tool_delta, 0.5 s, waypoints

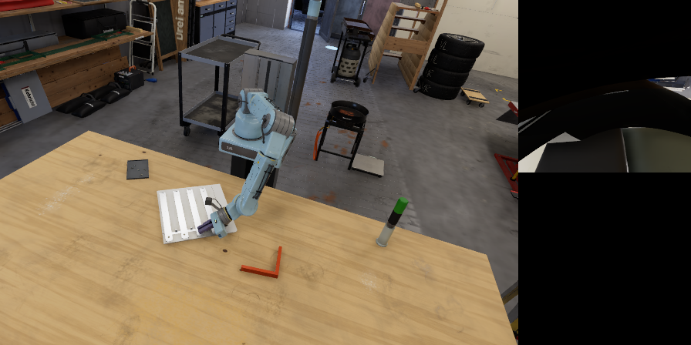R -113 905 846, -82 49 -29, 33 0 -94, 6. Base. Camera 1691, 7 58 81, 99 -12 0

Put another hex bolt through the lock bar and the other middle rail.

R502498499500500500494 B500500500
